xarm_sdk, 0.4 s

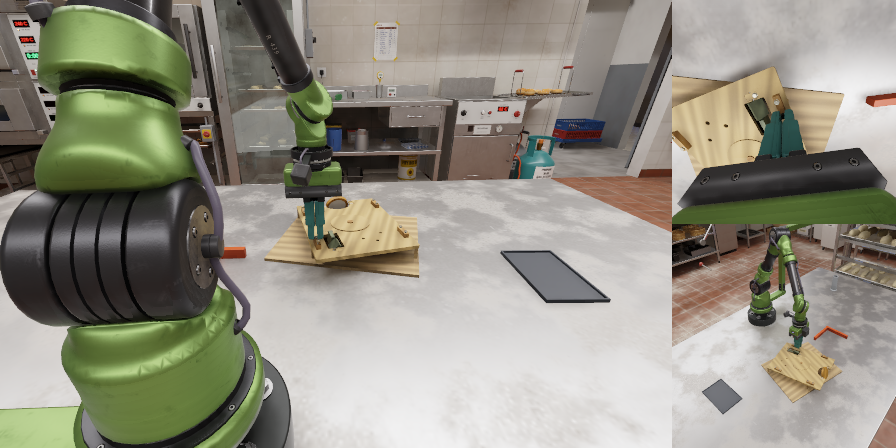R 345 -98 58, 0 0 -100, -4 100 0, 5. Camera -174 -122 314, 90 -2 -43, -3 -100 -1
arm.set_servo_cartesian([344.9, -97.9, 57.7, -179.9, -0.2, -177.6])
arm.set_gripper_position(47)

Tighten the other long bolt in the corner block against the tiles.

arm.set_servo_cartesian([344.5, -102.1, 57.7, -179.4, 0.0, -213.7])
arm.set_gripper_position(56)
